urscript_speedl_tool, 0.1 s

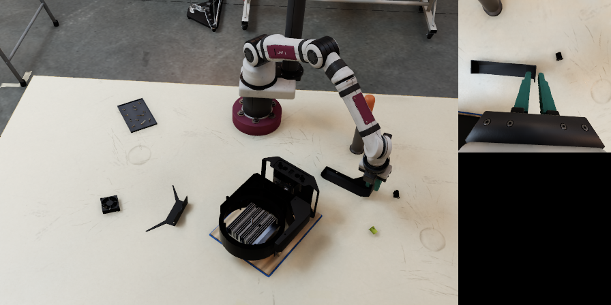R 418 1205 985, 18 95 26, 82 0 -57, 14. Camera 1267, 0 73 68, 100 0 0

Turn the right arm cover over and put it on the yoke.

speedl(in_tool([0.008, -0.006, 0.000, 0.02, -0.64, 0.02]), a=5)
rq_move(209)
